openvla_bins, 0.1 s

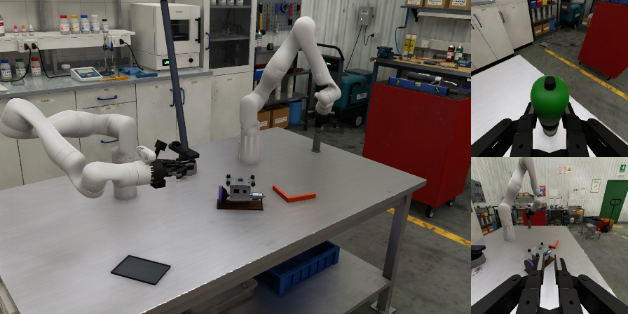R -161 29 1437, 76 -12 64, 64 30 -71, 16. L 431 -205 2280, 4 23 97, 100 6 -6, 34. Camera 804, 4 -93 -36

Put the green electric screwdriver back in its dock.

128 128 128 128 128 128 48 128 128 128 128 128 128 1
